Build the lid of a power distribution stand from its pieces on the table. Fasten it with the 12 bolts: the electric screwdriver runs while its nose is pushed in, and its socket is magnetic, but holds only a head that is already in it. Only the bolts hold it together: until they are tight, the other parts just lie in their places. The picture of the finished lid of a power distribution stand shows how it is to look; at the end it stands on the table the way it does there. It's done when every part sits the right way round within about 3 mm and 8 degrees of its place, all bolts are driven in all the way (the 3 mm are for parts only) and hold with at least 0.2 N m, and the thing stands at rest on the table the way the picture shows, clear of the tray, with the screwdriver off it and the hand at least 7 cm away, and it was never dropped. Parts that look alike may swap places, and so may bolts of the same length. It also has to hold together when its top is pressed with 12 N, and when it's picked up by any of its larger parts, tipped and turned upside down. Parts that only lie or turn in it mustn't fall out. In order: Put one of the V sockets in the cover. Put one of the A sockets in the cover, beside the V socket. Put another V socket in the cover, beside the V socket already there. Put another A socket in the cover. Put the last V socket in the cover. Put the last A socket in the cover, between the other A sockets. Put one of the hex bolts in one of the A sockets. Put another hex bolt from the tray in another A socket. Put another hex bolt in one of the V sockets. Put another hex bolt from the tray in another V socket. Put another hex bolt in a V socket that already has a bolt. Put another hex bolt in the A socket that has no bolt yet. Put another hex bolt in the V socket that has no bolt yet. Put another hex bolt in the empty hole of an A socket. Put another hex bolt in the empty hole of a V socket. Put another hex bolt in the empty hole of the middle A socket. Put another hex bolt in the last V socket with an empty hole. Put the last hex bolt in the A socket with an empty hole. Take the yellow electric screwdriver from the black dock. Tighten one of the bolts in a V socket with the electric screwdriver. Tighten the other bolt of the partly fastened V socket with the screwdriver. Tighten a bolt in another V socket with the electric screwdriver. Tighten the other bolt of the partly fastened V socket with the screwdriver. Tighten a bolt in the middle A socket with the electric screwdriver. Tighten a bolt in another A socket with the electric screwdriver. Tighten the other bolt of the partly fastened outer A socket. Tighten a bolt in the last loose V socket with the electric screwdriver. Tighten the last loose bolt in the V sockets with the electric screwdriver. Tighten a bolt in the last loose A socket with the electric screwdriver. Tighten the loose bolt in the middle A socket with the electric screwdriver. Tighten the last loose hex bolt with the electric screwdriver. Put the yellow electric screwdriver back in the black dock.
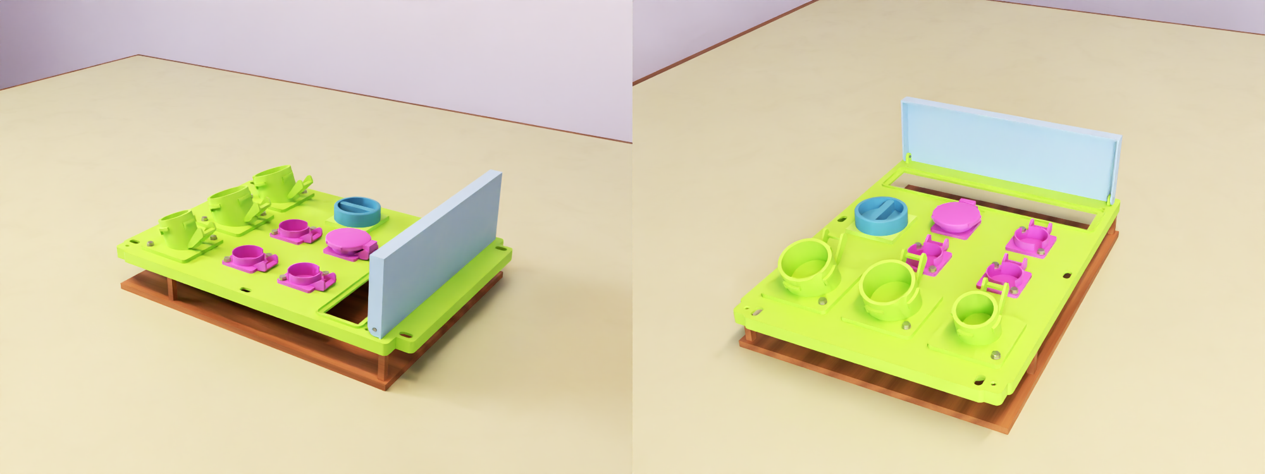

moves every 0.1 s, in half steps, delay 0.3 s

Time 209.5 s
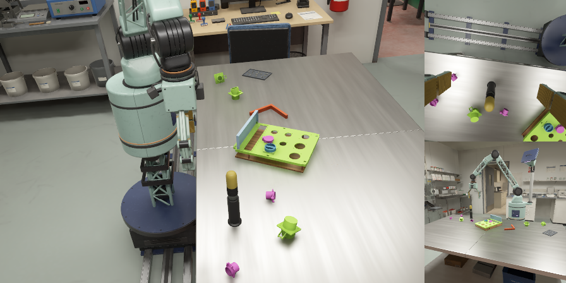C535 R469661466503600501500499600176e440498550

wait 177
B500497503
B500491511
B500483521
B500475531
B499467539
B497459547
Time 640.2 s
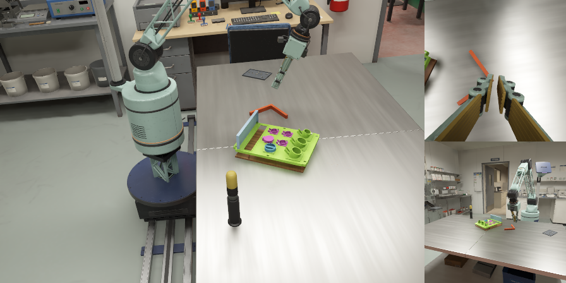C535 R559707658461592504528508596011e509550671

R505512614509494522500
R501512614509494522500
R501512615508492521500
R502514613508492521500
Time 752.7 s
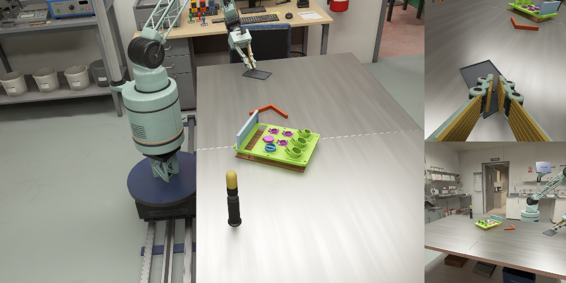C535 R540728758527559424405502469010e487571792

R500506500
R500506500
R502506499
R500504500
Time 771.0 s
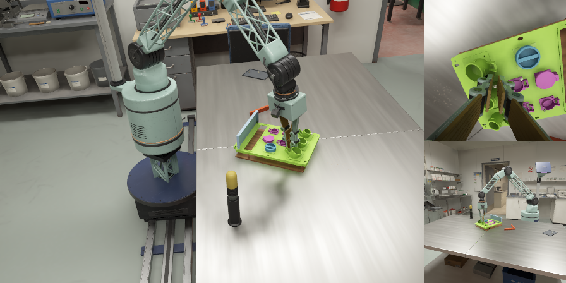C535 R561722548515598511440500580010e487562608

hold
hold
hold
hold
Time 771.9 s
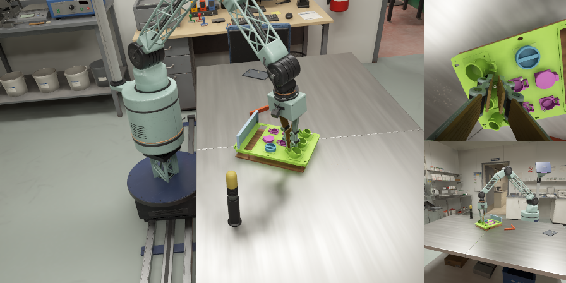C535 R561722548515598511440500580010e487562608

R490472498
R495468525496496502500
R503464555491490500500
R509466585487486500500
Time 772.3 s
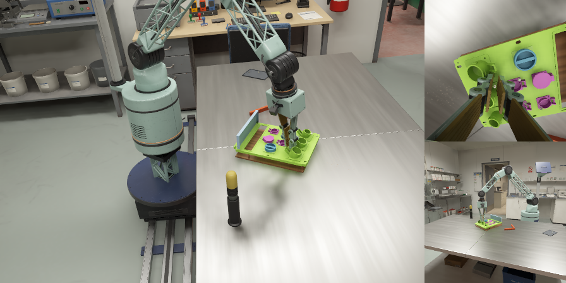C535 R559718547515598511440500580010e485560608

R510470598485484501500
R511476608485482501500
R509480612483480502500
R507482613483478502500
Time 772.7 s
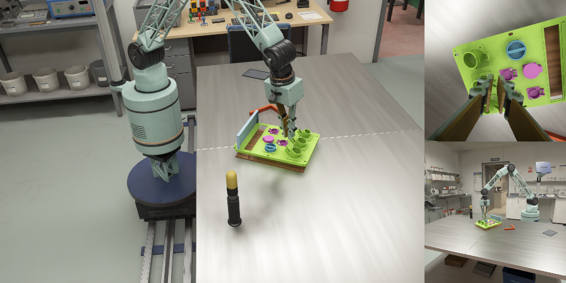C535 R559711557515599507436505577010e483551618

R506484611483478502500
R504486607482478500500
R504488607482476500500
R501492606480476501500
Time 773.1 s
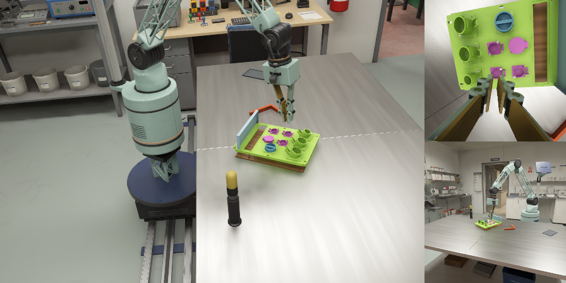C535 R562707580515599496426514566010e482540637

R501496605480476501500
R501496597482476500500
R502496589485478501500
R500500580485480501500
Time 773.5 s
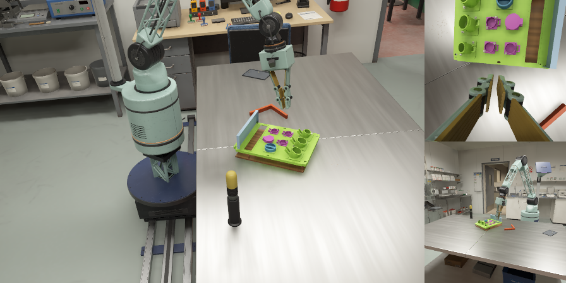C535 R563704602517597483416523549010e480533655

R497504580485482501500
R497504580484480499500
R498502581484480499500
R495502585484480499500
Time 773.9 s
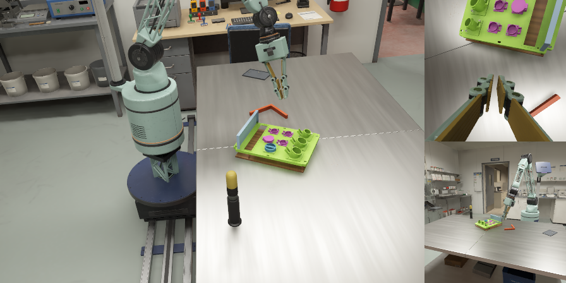C535 R563703621521594473410529532010e479529670

R495504589482478500500
R494506597480474501500
R496506600478474500500
R495506603478474500500
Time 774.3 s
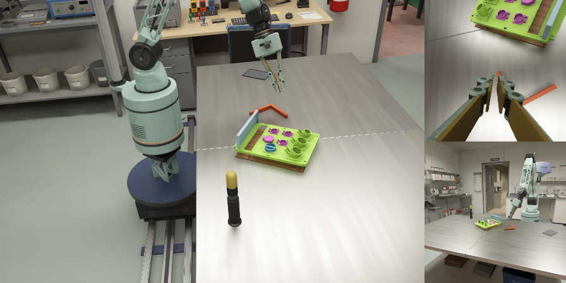C535 R563703638526590464407533515010e480528682

R493508604478474500500
R493510602478474500500
R491512603478472500500
R490512601478472500500
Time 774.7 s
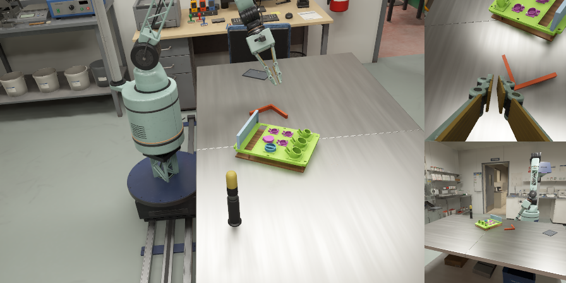C535 R562704660534583456406534491010e482529698

R490512606478474500500
R488516606478474500500
R488516606479474499500
R487520605479474499500
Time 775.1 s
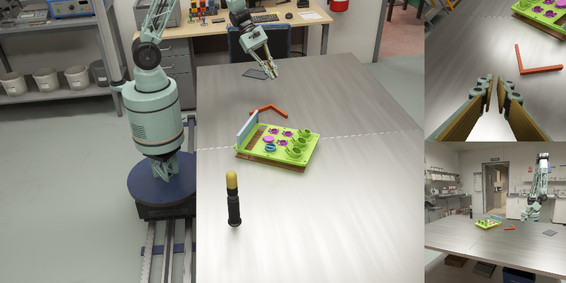C535 R560705682544574450410531468010e486533717

R485522605478476500500
R484526608480476501500
R483526609480476501500
R482526607482478500500
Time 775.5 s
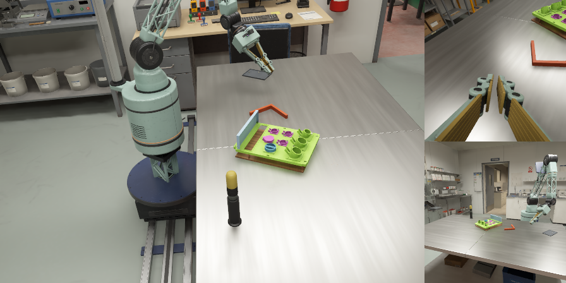C535 R558708704554566447419524447010e489540740

R483528609482478500500
R482528603482480500500
R481530601484480499500
R476532597486482498500
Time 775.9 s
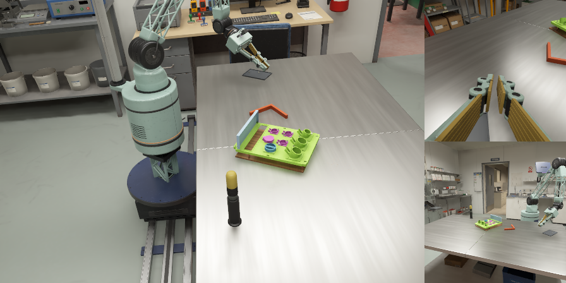C535 R555714728563557448429515431010e488551764

R475532593488484499500
R480536568491488500500
R490536538496492500500
R500532513
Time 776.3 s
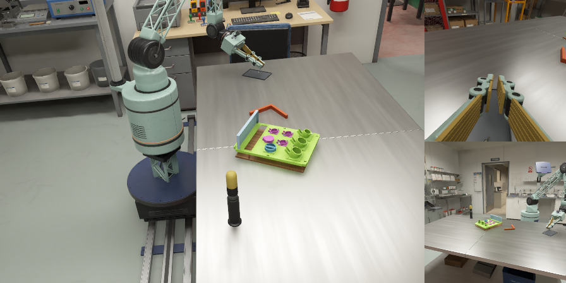C535 R550720749570550450439506421010e483562786

R501524502501498502500
R501516497
R499514498
R499510498
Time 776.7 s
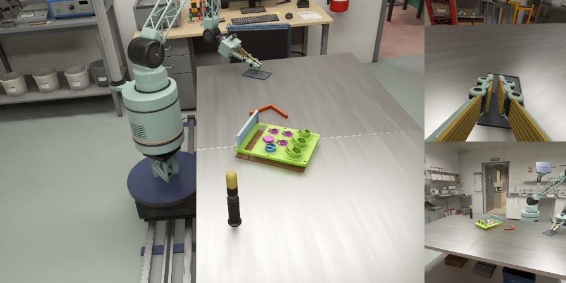C535 R547727759573547451443503418010e481572798

R500508500
R502506499
R502506499
R499504498
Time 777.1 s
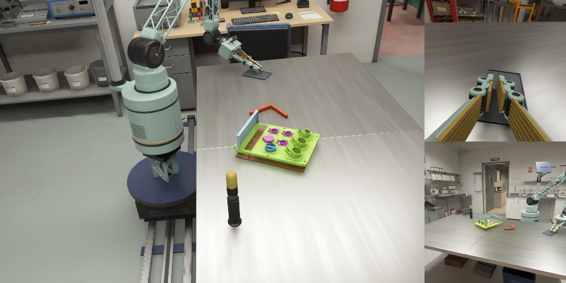C535 R547730759573548452444502417010e483574799

R499502498
R500502500
hold
hold
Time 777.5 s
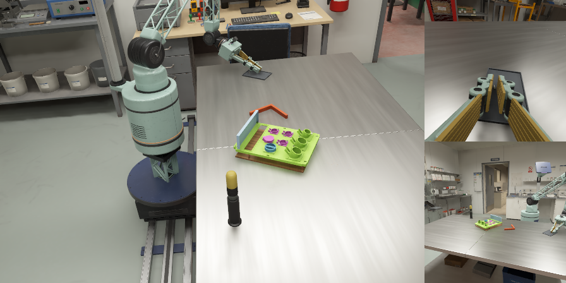C535 R548731759573548452444502417010e483575799

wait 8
R500500500500500500490
hold
hold
hold
hold
